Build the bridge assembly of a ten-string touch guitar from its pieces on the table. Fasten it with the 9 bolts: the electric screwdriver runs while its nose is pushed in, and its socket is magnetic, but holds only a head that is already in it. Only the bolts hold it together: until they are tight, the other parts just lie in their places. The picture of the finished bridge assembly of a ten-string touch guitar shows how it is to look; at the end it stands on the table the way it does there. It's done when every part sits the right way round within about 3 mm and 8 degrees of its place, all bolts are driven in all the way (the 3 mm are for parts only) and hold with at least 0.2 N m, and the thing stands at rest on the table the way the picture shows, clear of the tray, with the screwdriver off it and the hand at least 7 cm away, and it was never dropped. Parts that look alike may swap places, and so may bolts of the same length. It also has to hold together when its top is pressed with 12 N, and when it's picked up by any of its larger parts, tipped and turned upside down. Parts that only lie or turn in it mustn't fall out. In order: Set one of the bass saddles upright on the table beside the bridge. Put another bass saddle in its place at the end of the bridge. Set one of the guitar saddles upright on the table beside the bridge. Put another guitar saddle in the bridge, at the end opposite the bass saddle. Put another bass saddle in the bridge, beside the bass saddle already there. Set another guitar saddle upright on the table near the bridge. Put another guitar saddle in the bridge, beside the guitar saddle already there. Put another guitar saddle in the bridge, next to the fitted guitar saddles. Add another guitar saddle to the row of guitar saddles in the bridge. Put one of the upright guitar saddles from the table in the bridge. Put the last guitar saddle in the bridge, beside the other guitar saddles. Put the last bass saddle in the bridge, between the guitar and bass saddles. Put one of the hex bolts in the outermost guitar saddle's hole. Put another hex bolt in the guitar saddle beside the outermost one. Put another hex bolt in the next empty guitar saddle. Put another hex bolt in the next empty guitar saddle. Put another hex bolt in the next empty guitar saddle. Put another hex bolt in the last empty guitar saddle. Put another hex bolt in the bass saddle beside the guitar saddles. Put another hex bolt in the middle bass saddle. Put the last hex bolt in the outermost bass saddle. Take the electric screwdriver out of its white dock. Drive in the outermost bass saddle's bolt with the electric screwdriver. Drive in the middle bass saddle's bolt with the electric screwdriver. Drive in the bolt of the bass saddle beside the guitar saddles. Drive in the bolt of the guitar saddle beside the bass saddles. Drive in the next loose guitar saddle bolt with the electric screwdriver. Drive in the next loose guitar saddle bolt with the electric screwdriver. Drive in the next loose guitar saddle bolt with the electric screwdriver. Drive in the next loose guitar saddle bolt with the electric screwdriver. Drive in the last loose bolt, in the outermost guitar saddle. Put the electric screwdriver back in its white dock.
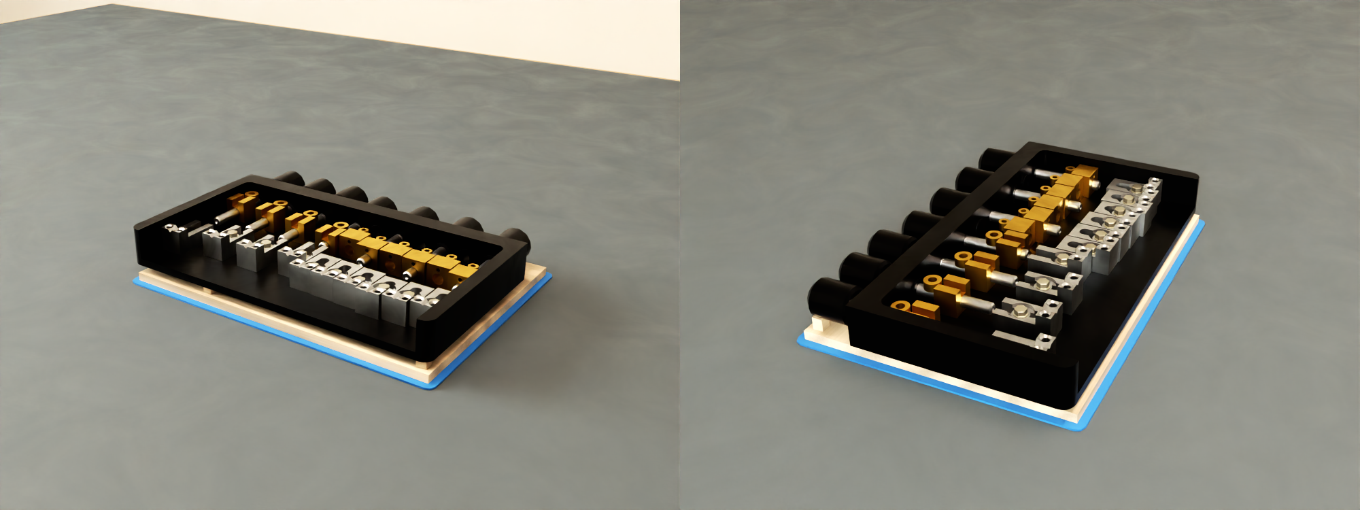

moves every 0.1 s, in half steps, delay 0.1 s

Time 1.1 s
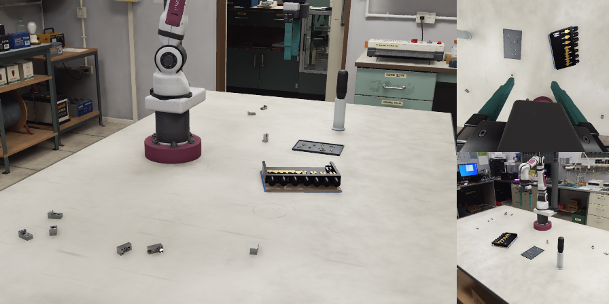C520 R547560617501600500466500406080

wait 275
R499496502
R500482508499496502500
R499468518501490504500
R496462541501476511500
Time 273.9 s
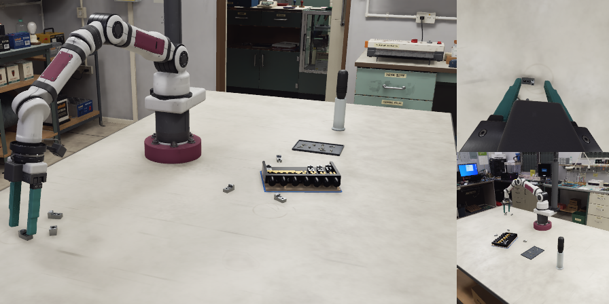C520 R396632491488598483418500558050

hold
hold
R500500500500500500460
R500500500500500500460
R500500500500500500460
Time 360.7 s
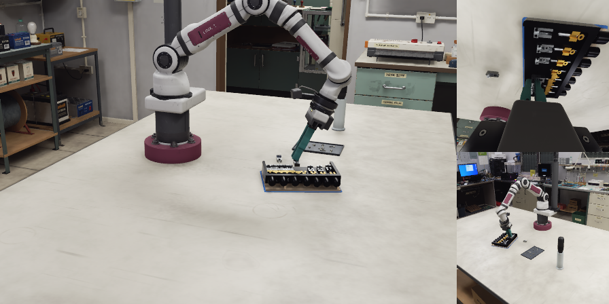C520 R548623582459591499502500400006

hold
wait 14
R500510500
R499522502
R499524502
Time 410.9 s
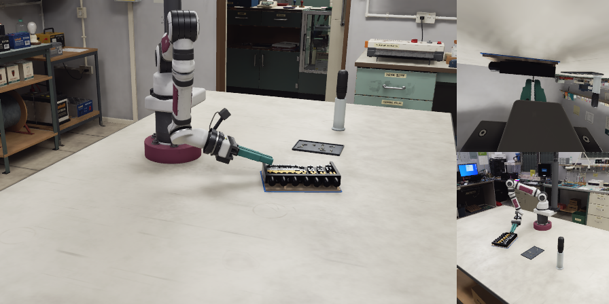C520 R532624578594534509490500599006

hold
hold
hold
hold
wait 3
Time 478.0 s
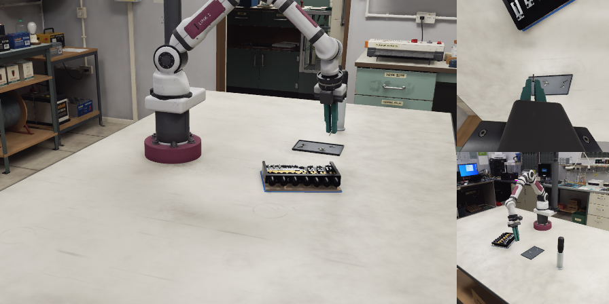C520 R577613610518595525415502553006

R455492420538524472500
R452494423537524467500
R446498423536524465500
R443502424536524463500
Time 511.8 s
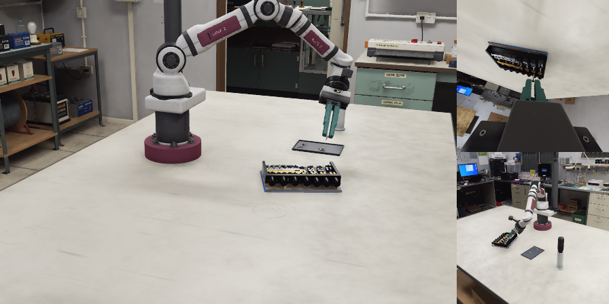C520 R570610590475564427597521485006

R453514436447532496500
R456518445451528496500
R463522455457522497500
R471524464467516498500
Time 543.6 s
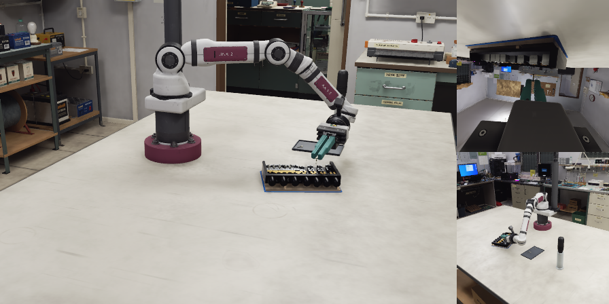C520 R561618572453524415587500451006

R478498512
R463500520
R450502527
R453508525
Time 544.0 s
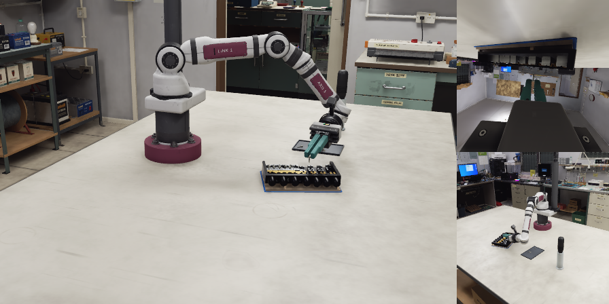C520 R555618575454524415588500452006

R463520520
R477526514
R492522506
R499514502500500500500
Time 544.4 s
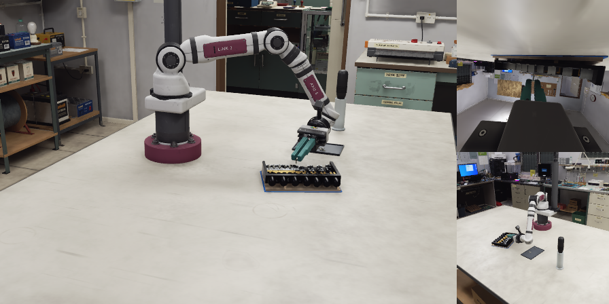C520 R548623579453524415588500452006

R502510501
hold
R501502498
hold
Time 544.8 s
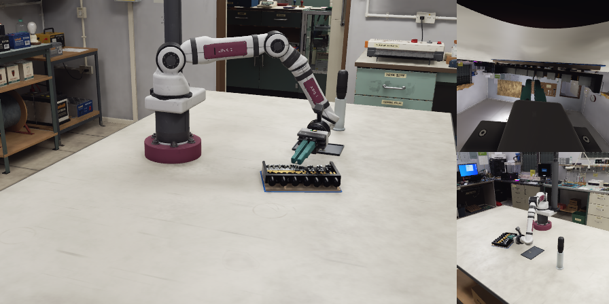C520 R549624579453524415588500452006

hold
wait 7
R499500502498500501500
R499500502496500501500
hold
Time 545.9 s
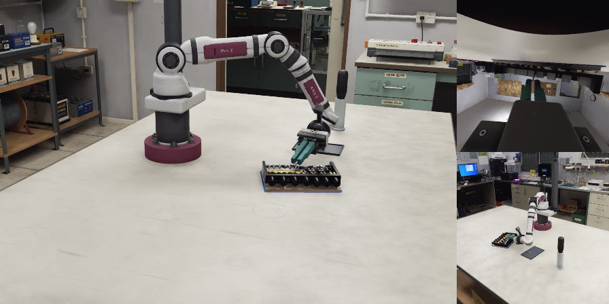C520 R549624579453523415588500452006

hold
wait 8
R500504500
R500508500
R500508500
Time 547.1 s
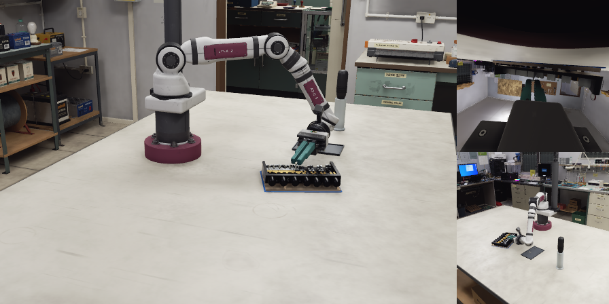C520 R549625579453522414588499452006

hold
hold
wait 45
R500500500500500500514
R500500500500500500504
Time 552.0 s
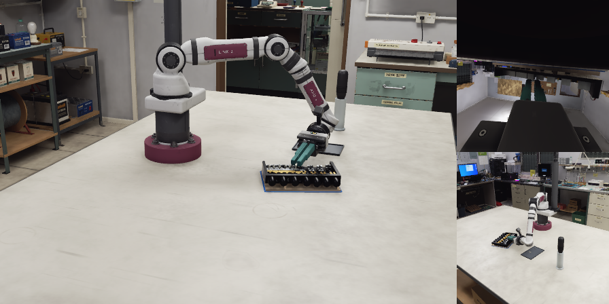C520 R549626579453522414588499452006

hold
hold
hold
hold
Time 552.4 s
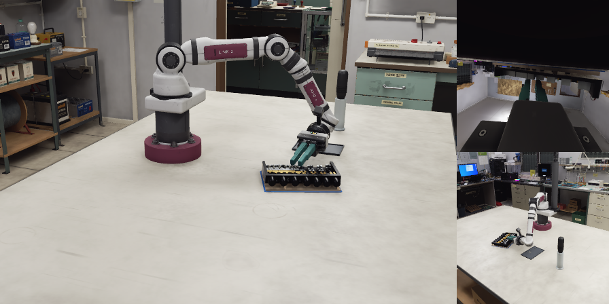C520 R549626579453522414588499452010

hold
R503486505499500496500
R505472512497502489500
R507470517494504473500
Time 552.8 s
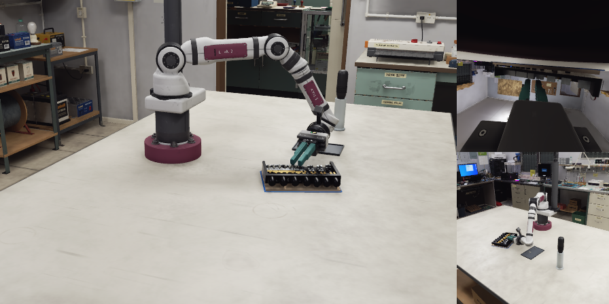C520 R549625580453522414588498452010

R511476520491508453500
R512482522489512440500
R513486527488516436500
R512488529491518434500
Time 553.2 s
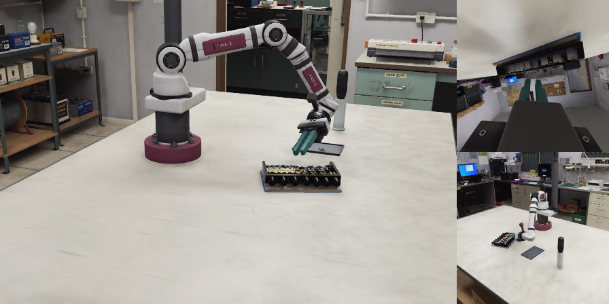C520 R551619584458531415580469449010

R512490529493520433500
R513494527492522435500
R515496527494526436500
R514496529496528436500
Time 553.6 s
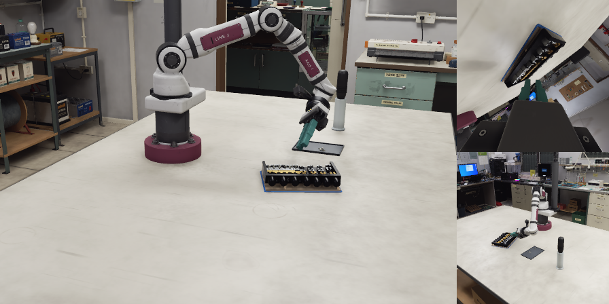C520 R554617590465546418547433443010

R514496531496530436500
R514496531498532437500
R511498533501536440500
R509498532503538442500
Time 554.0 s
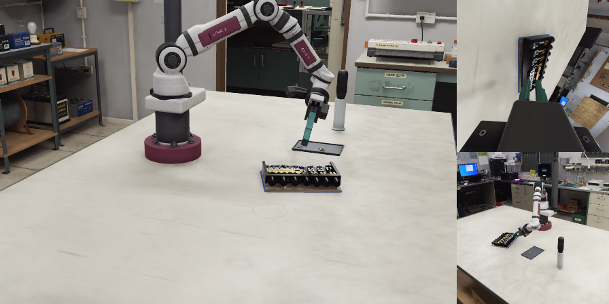C520 R557616596473559424498421439010

R511498533503540442500
R510498535505542443500
R510500535506544445504
R509500532509546448500
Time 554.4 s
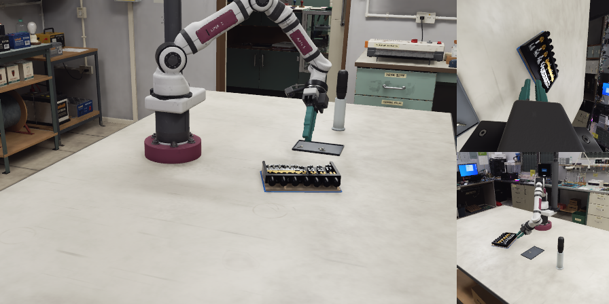C520 R559616604480571432449434446010

R509500532511548451500
R509502532510552453497
R507502533511554455500
R506502535512554460500
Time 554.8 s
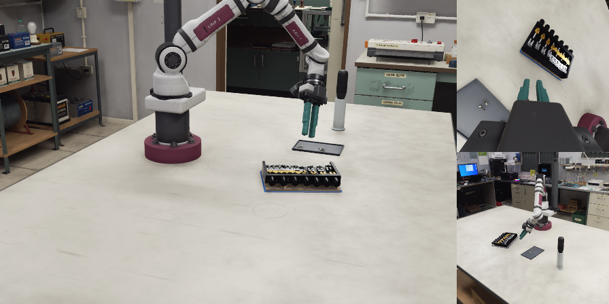C520 R561616611486581443413463468014

R507504538513556462500
R505506537515558463500
R504506537517560465500
R504506537518562470500
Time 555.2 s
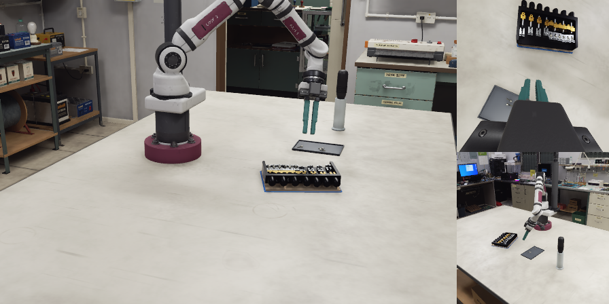C520 R562617619491590456400492506011

R504506535516562474500
R502508534517564478500
R502510536517564480500
R501514538517564484500
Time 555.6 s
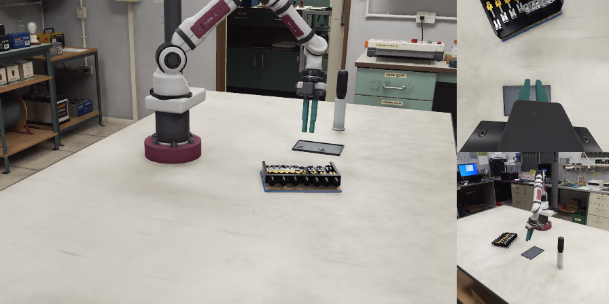C520 R563618626493596472414509551011

R500518535519566487500
R498522533517564491500
R497524530514558494500
R498530527511550497500
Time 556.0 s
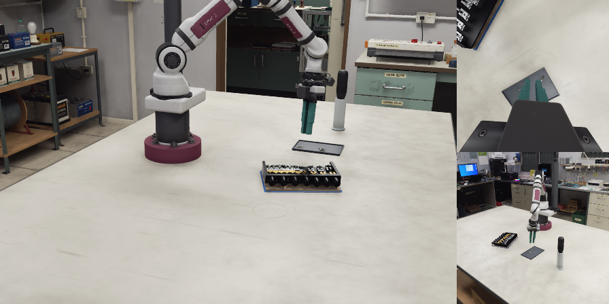C520 R563622634493599487449507586011

R498536520511542499500
R498534512508528500500
R498530506504514499500
R499518502
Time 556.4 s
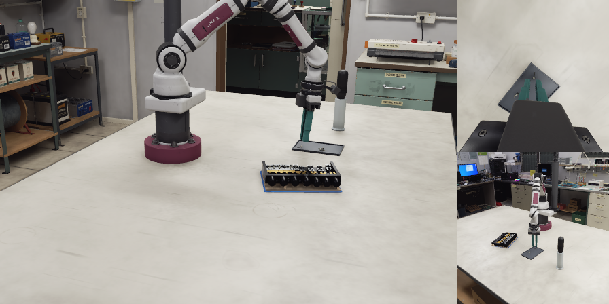C520 R562629638491600497478501598011

hold
R500500500
hold
hold
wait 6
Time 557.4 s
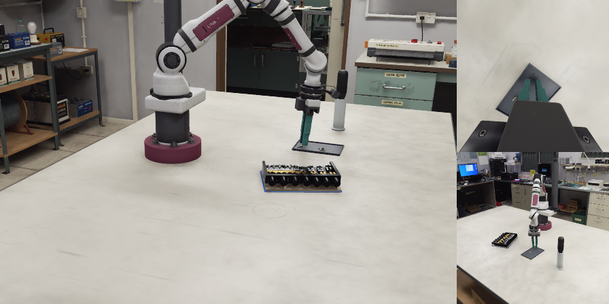C520 R562631639492600498480500598011

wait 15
R500502500
R500508500500502500500
R500514500
R500514500500502500500
hold
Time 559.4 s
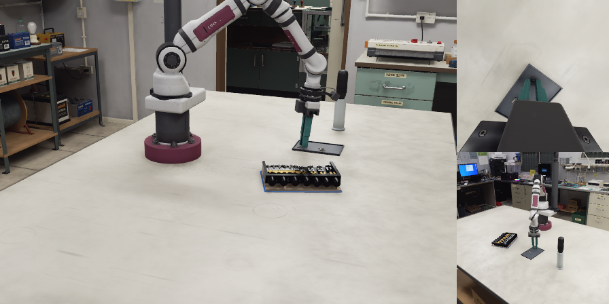C520 R562633639491600498481500598011

hold
hold
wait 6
R500500500500500500489
hold
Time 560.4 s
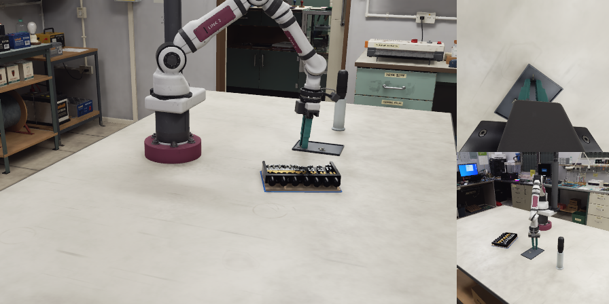C520 R562634639492600498481500598011

hold
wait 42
R501496498
R501482498500498500500
R501464496501492498500
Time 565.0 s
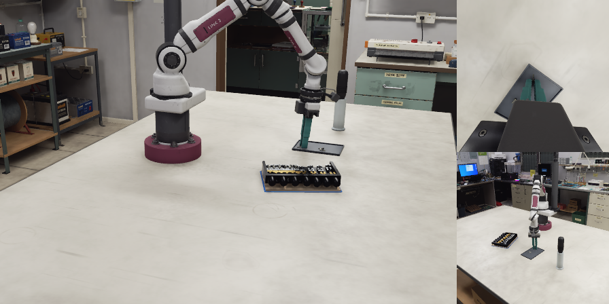C520 R562634639492600498481500598006

R501448490499474496500
R502442480498456491500
R502448473497442489500
R501460469495436488500
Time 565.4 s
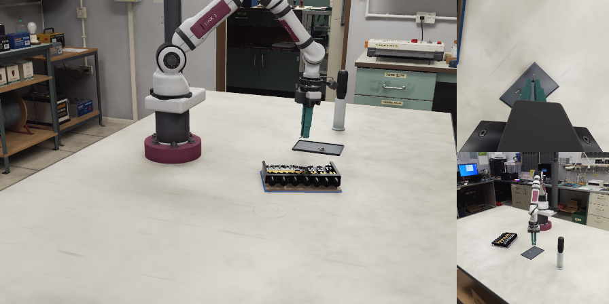C520 R562623636497600497463502593006

R501470469491432489500
R499476468489432488500
R500480466486432490500
R500484465484434491500
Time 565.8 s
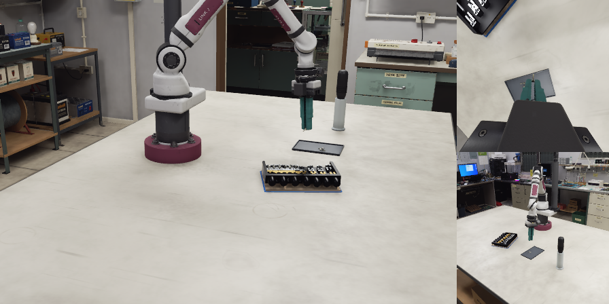C520 R562616629509599493424511564006

R500488465481434492500
R498490466479434494500
R495492467475436494500
R495492467474438496500
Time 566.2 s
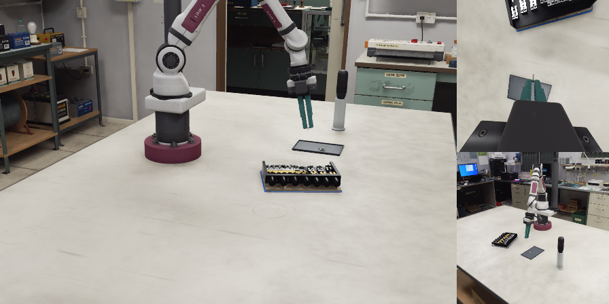C520 R562613622520597487404522517006

R496492465471438498500
R496492465468438501500
R496494465466440502500
R496494465466440502500
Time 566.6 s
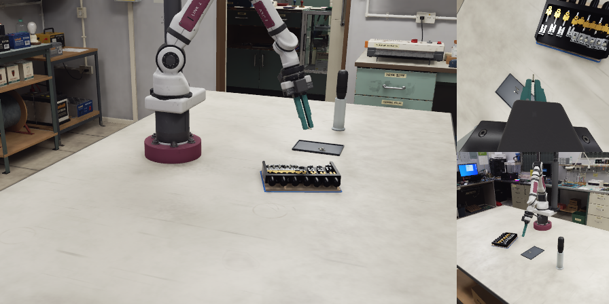C520 R561612615530593479408522467006

R496494465463442504500
R494496465462444507500
R493496467460444509500
R493496467457444510500
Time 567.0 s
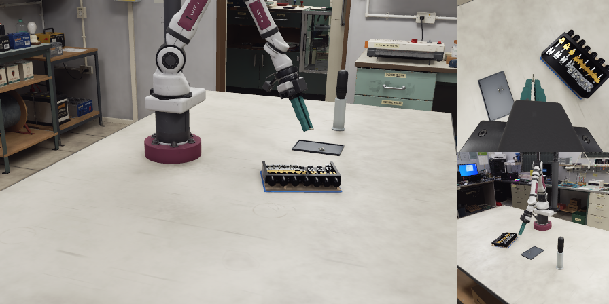C520 R560611607539587471432505427006

R491496466457446512500
R491498466456448514500
R491498468454450515500
R488500469452452519500
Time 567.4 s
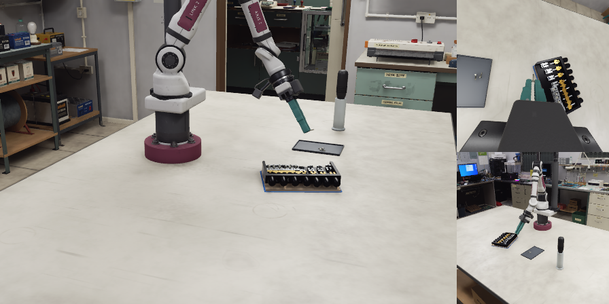C520 R558610600545580462468475409006

R488500469452454521500
R488500469451456523500
R488502469451458523500
R486502471451458525500
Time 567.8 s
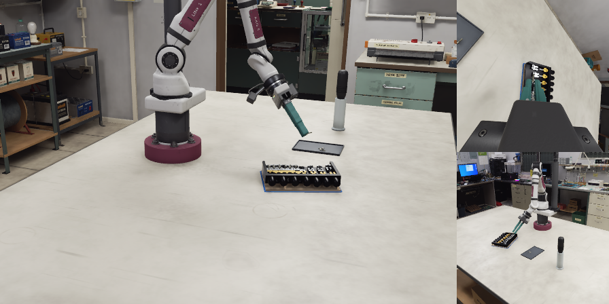C520 R556610594549572451506442419006

R486502471450460529500
R486502471449464531500
R486502471449466531500
R485502473448466532500
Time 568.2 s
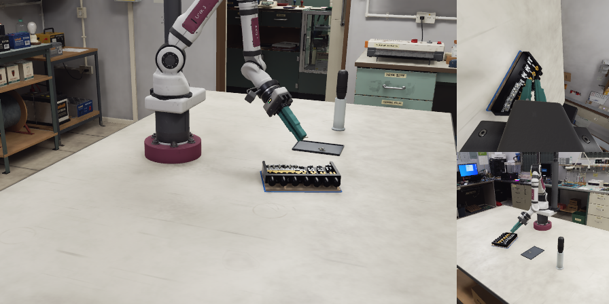C520 R553611588552563442540422452006

R485504473448468534500
R485504473447470536500
R485506474449472539500
R485506474448476541500
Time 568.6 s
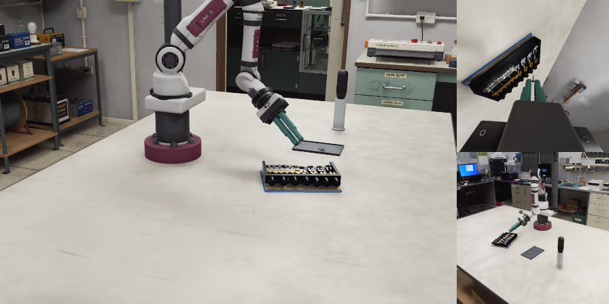C520 R550612582553552433567426495006

R483506474448478541500
R482508476450478541500
R484510478452480542500
R487512479456484541500
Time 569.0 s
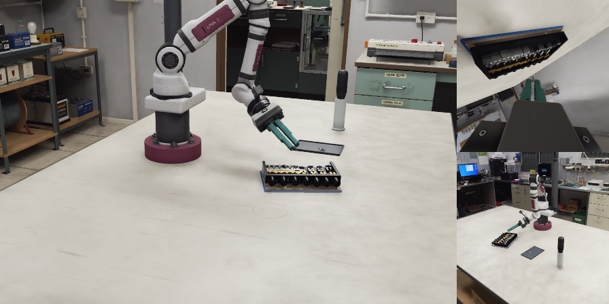C520 R547613576552540425583455533006

R489514482462488537500
R490514484468490530500
R493518489477494522500
R495518494485496516500
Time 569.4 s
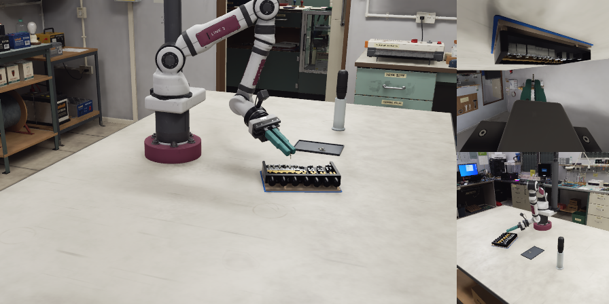C520 R544616572550531419586490550006

R499512498
R500504500
R500500500500500500500
hold
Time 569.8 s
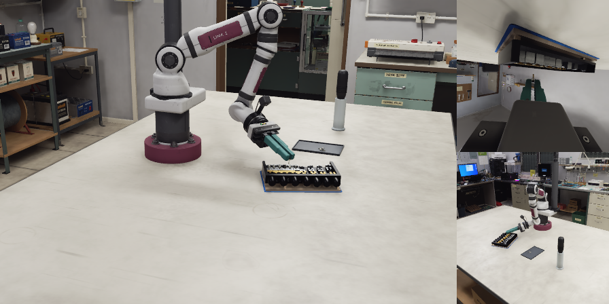C520 R543619571549529418586500552006

hold
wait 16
R509506505
R531518516
R552530528
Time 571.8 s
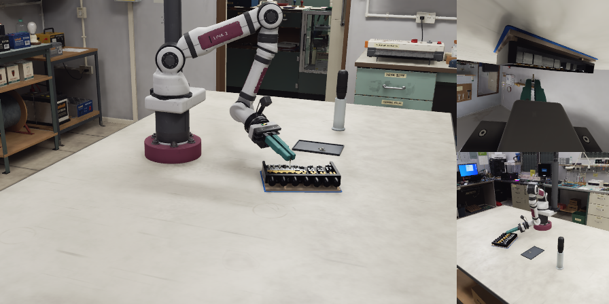C520 R545620572549529418586500551006

R550530530
R528518519
hold
hold
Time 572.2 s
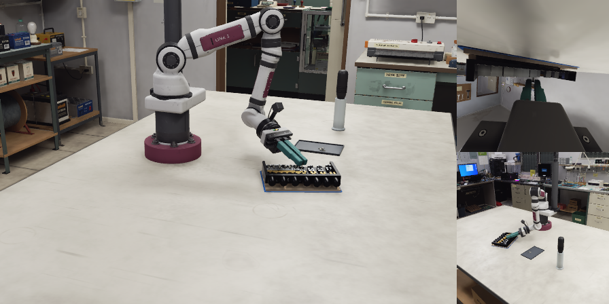C520 R553625577549529418586500551006

hold
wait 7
R500500500499500498500
hold
hold
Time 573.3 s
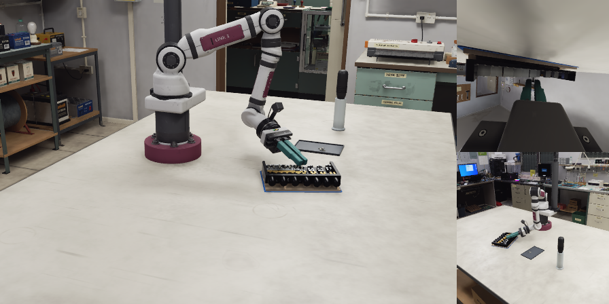C520 R553625577550528418586499552006

hold
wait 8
R500506500
R500510500
R500508500
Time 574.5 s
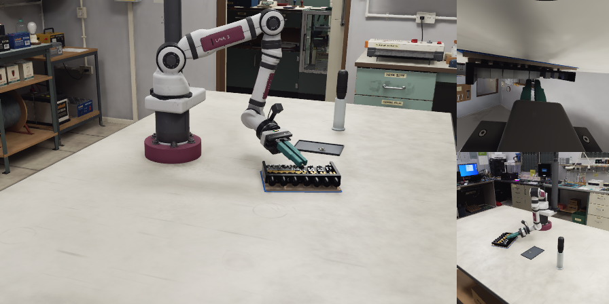C520 R553625577550528418586499552006

hold
hold
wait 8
R500500500503500503500
R500500500505500506500
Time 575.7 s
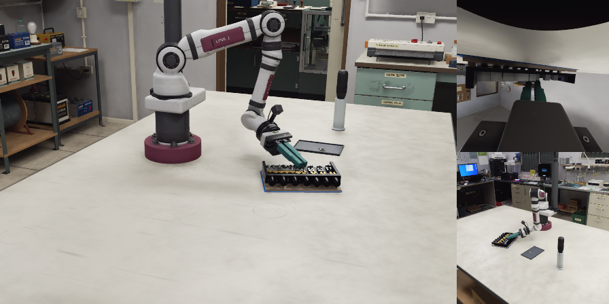C520 R553626577550528418586499552006

hold
hold
hold
hold
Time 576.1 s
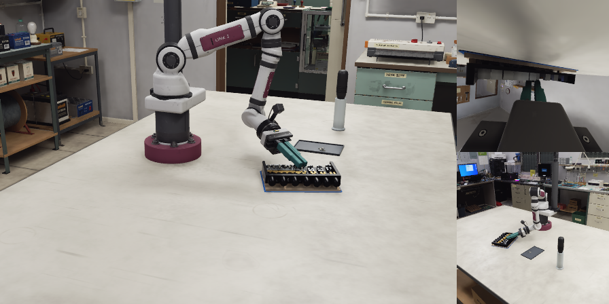C520 R553626577549531418586500552006

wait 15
R500500500500500500514
R500500500500500500504
hold
hold
hold
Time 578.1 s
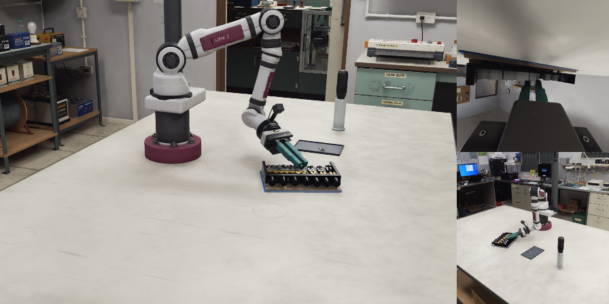C520 R553626577549531418586500552010

hold
R499496502
R496484505
R498472512507500498500
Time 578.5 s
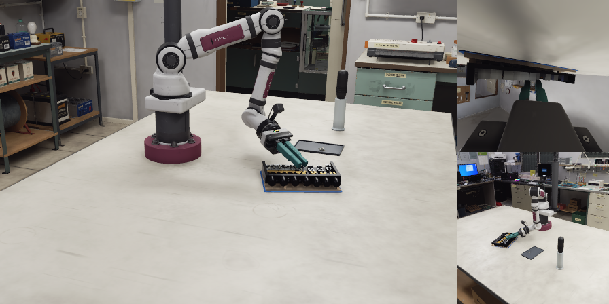C520 R553626577549531418586500552010

R511466526525500493500
R526466539543502490500
R536472548555506490500
R541480556563508492503
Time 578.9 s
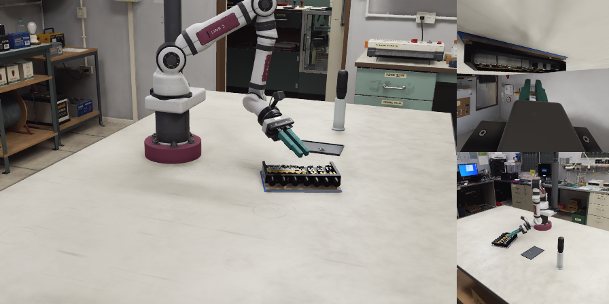C520 R555619582550542424586488550010

R544488561566512495500
R543494565565514499503
R539498564558514503500
R533500558548514506503
